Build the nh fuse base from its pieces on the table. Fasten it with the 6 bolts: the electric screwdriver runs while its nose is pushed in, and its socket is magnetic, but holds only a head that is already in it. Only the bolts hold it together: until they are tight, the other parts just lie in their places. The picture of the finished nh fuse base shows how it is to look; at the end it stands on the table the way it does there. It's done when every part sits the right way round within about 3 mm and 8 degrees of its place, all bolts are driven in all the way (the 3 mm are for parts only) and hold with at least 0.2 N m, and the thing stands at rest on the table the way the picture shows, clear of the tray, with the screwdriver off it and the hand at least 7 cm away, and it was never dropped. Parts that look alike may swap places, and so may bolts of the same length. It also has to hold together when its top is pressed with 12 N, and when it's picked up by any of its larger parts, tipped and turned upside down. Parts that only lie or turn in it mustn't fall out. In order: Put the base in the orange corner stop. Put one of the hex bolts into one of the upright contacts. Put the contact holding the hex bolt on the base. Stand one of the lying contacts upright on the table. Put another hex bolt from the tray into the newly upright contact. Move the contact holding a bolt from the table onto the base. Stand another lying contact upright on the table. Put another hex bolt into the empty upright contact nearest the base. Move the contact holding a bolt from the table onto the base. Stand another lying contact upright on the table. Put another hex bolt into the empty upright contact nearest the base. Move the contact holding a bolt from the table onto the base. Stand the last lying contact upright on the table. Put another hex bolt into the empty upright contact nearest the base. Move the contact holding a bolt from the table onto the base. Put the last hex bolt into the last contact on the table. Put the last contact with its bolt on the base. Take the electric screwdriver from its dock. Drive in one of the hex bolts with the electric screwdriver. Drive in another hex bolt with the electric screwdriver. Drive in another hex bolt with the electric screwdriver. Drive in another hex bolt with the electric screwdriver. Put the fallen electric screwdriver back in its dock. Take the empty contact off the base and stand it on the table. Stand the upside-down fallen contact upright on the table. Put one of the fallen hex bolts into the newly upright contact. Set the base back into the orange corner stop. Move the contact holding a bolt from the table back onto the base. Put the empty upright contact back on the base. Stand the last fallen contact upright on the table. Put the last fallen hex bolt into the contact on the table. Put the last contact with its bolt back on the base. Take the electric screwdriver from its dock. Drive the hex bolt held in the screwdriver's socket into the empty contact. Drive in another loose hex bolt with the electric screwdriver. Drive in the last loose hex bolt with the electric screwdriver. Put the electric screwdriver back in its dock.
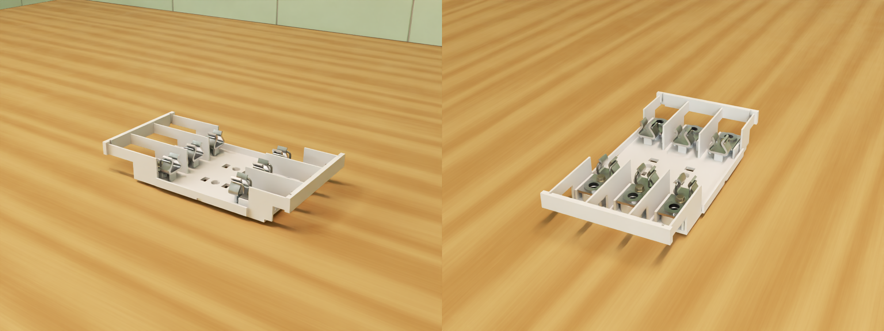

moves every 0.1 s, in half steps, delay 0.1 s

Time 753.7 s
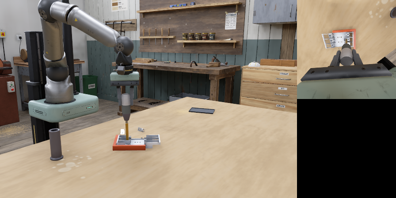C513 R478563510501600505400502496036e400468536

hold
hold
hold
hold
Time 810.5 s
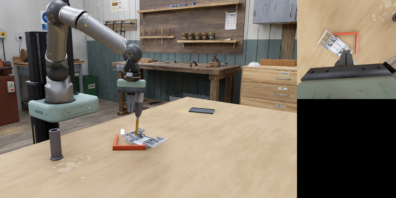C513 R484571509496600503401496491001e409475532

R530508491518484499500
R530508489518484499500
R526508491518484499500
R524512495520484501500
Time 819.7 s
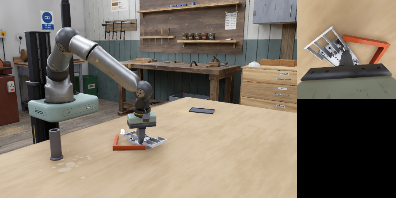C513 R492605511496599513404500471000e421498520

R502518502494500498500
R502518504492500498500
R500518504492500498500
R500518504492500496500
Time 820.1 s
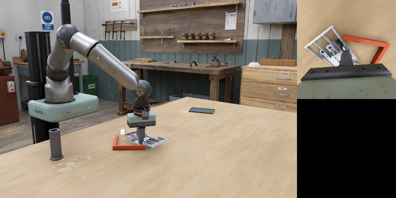C513 R493605511498600506404500471000e422495522

R500518504492498496500
R500518502490498496500
R500518502488500497500
R500516502486500497500
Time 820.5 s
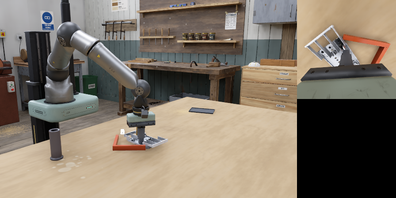C513 R493606511500600502404500471000e422493524

R500518502486500497500
R500518502486500497500
R500518502484498497500
R500520502484498497500
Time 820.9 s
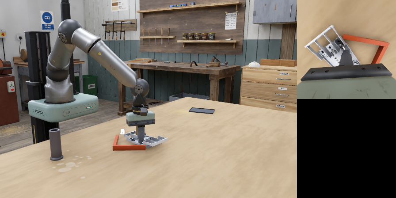C513 R493605511501600497404500471000e422491526

R502520500484500495500
R500522500482500495500
R500522500482500497500
R500522500484500497500
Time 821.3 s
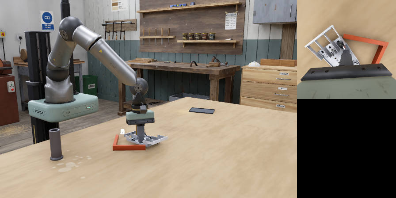C513 R493604511503600492404501471000e423488528

hold
hold
hold
hold
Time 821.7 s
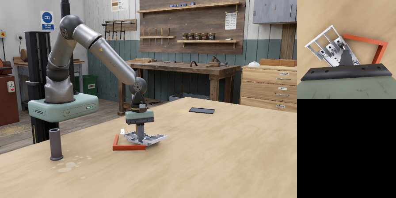C513 R493604511505599490405502470000e423486529

hold
hold
hold
hold
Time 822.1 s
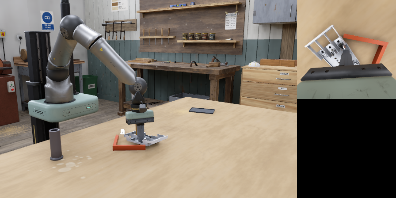C513 R493604511505599489405502470000e423486529

hold
hold
hold
hold
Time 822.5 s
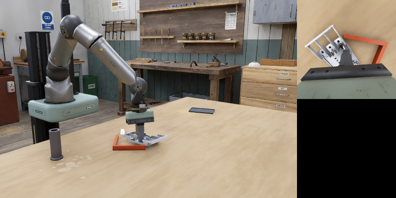C513 R493604511505599489405502470000e423486529

hold
hold
hold
hold
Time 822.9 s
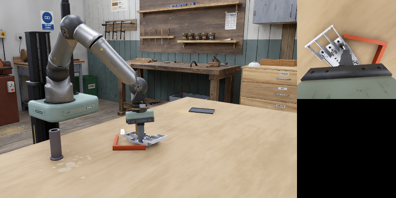C513 R493604511505599489404501470000e423486530

hold
hold
hold
hold
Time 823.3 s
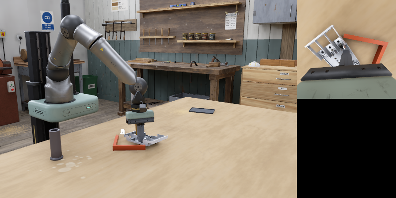C513 R493604511505599489404501470000e424486530

hold
hold
hold
hold
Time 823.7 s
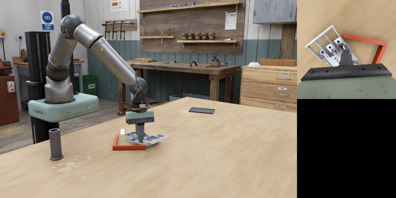C513 R493604511505599488405501470000e424486530

hold
hold
hold
hold
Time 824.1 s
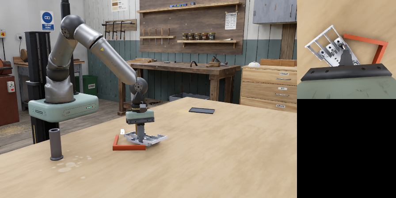C513 R493604511504599488404501470000e424486530

hold
hold
hold
hold
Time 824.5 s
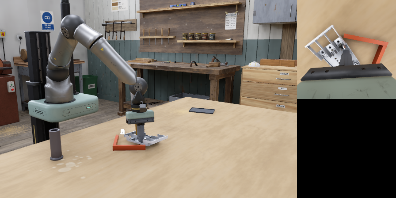C513 R493604511505599488405501470000e424486530

hold
hold
hold
hold
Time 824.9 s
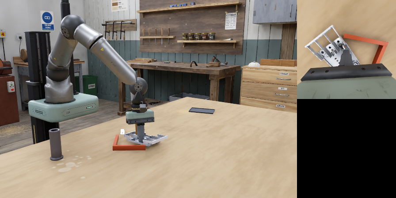C513 R493604511505599488404501470000e424486530

hold
hold
hold
hold
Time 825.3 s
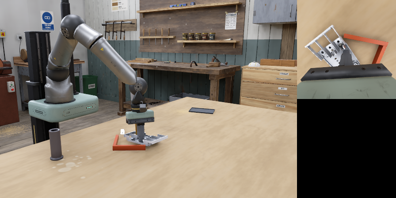C513 R493604511505599488405501470000e424486530

hold
hold
hold
hold
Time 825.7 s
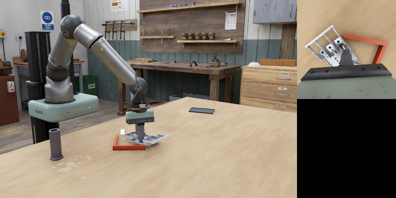C513 R493604511505599488405501470000e424486530

hold
hold
hold
hold
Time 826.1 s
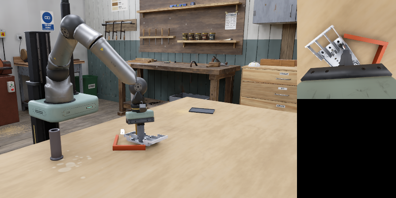C513 R493604511505599488405501470000e424486530

hold
hold
hold
hold
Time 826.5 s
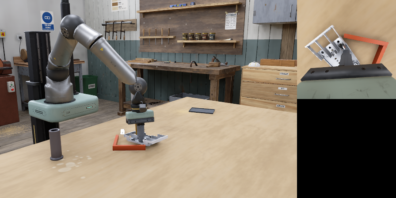C513 R493604511505599488405501470000e423486530

hold
hold
hold
hold
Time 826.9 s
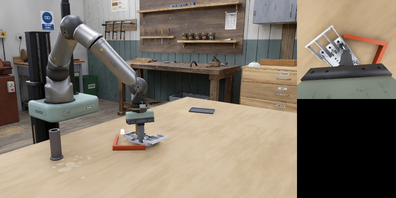C513 R493604511505599489405501470000e423486529

hold
hold
hold
hold
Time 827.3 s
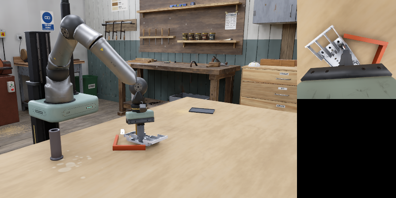C513 R493604511505599488405501470000e424486530

hold
hold
hold
hold
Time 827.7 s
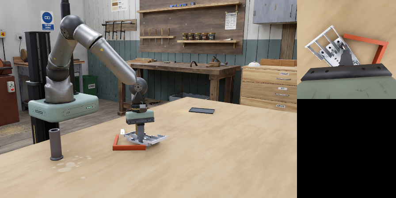C513 R493604511505599489405501470000e423486529

hold
hold
hold
hold
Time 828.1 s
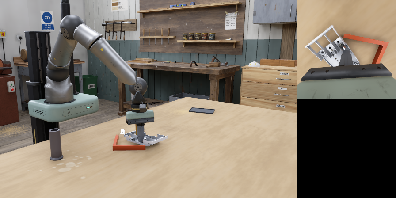C513 R493604511505599489405501470000e423486529

hold
hold
hold
hold
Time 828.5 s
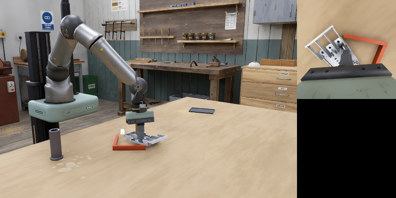C513 R493604511505599489405501470000e423486530

hold
hold
hold
hold
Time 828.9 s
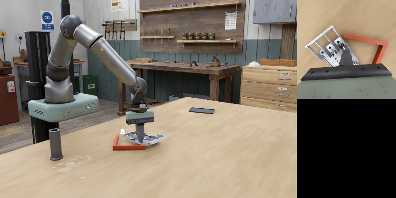C513 R493604511505599489405501470000e423486530

hold
hold
hold
hold
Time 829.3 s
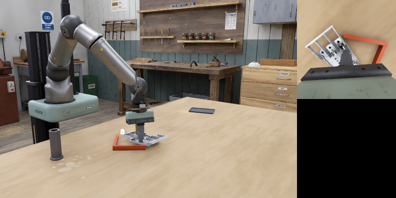C513 R493604511505599489405501470000e423486530

hold
hold
hold
hold
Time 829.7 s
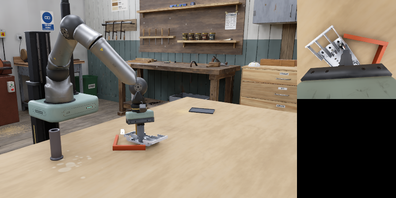C513 R493604511505599489404501470000e423486530

hold
hold
hold
hold
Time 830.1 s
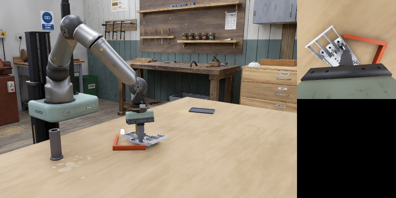C513 R493604511505599489405501470000e424486530

hold
hold
hold
hold
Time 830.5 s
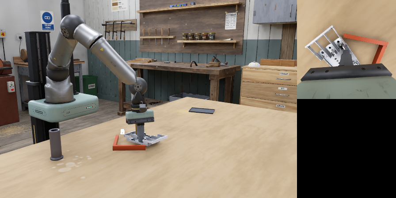C513 R493604511505599488405501470000e424486530

hold
hold
hold
hold
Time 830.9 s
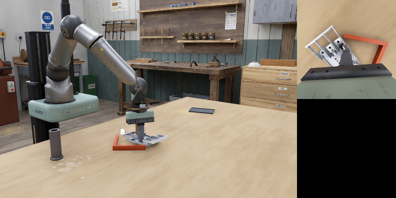C513 R493604511505599489405501470000e423486530

hold
hold
hold
hold
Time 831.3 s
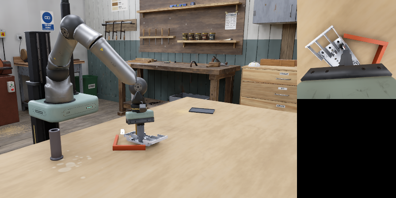C513 R493604511505599489405501470000e424486530

hold
hold
hold
hold
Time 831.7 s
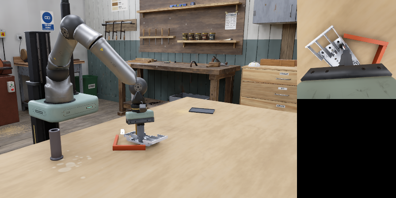C513 R493604511505599488405501470000e424486530

hold
hold
hold
hold
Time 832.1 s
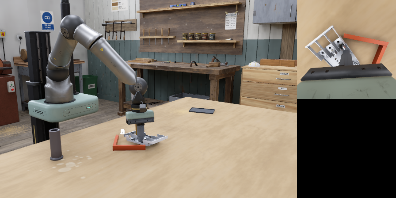C513 R493604511505599489405501470000e424486530

hold
hold
hold
hold
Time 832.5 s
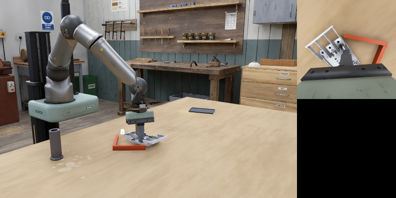C513 R493604511505599489405502470000e423486529

hold
hold
hold
hold
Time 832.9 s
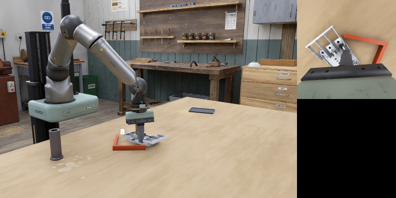C513 R493604511505599489405502470000e423486529

hold
hold
hold
hold
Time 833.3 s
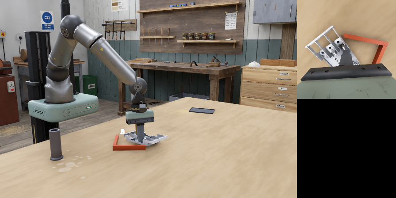C513 R493604511505599488405501470000e424486530

hold
hold
hold
hold
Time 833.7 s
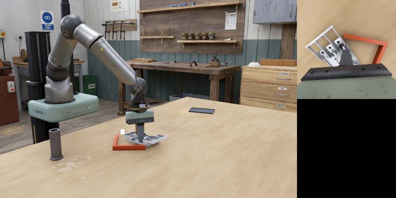C513 R493604511505599489405501470000e423486530

R500524498492502502500
R500524498498502504500
R500524498504500504500
R500522498506500504500
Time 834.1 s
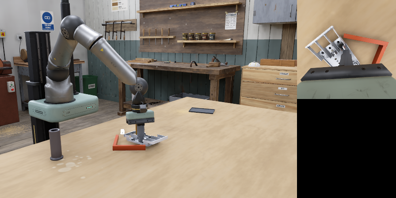C513 R493604511503599490404500471000e424487529

R500518498506500502500
R500516500506500502500
R500512500506500502500
R500512500508500502500
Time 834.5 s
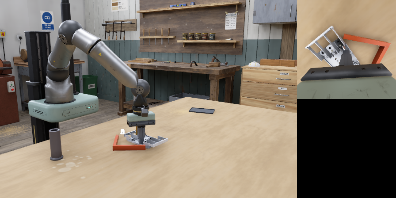C513 R493606511500600500404500471000e423492525

R500510500510500502500
R500510500512500503500
R498510502512500503500
R498510502512500503500
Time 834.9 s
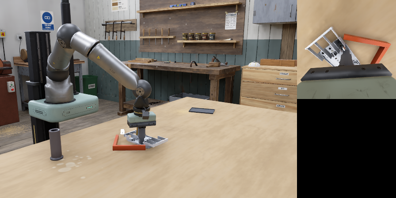C513 R493605511497600508404500470000e422496522

R498510502514500503500
R498508502516500505500
R498506500516500507500
R498504500516500507500
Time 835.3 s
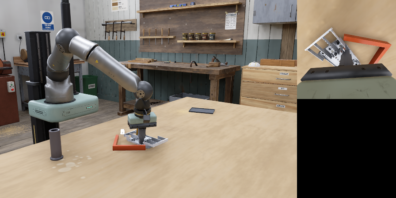C513 R493605511495598518404500470000e421501519

R500494498516500505500
R502480494512500503500
R502466492508500502500
R498458494506500502500
